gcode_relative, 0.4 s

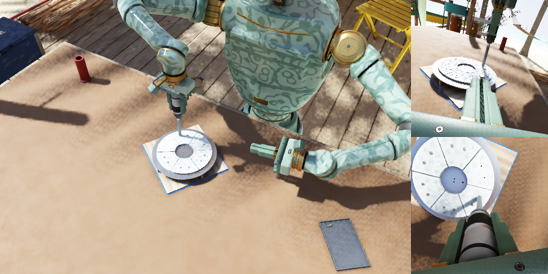R 477 -165 171, 0 1 -100, 1 -100 -1, 33. L 464 108 120, 15 -99 -7, -99 -15 0, 2. Base. Camera 1157 340 976, -57 -34 -75, -51 86 0

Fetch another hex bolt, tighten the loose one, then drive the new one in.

T1 G91 G1 X0.6 Y0.3 Z-2.2 A0.0 B0.0 C0.0 S22.6
T2 G91 G1 X0.0 Y0.0 Z0.0 A0.0 B0.0 C0.0 S5.4
